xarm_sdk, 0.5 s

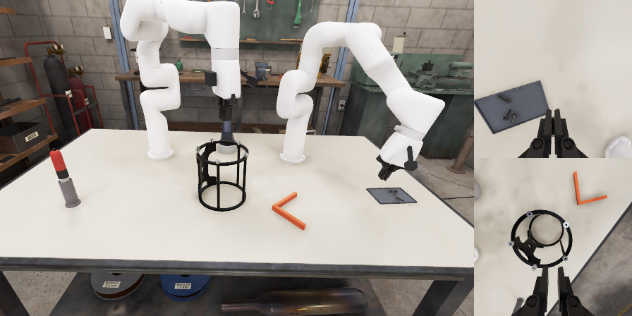R 426 8 339, 0 1 -100, 88 48 0, 13. L 390 587 117, 0 -23 -97, -15 -96 22, 4. Camera 1145 40 559, -89 1 -46, 0 100 3
right.set_servo_cartesian([426.3, 7.6, 338.7, 179.8, -0.3, 118.6])
right.set_gripper_position(127)
left.set_servo_cartesian([389.7, 587.4, 117.4, 167.1, -1.7, -8.5])
left.set_gripper_position(36)

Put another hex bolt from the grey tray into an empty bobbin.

right.set_servo_cartesian([430.0, 37.3, 354.4, 180.0, -0.4, 118.6])
left.set_servo_cartesian([399.1, 490.7, 158.3, 152.9, 5.5, 10.6])
left.set_gripper_position(0)
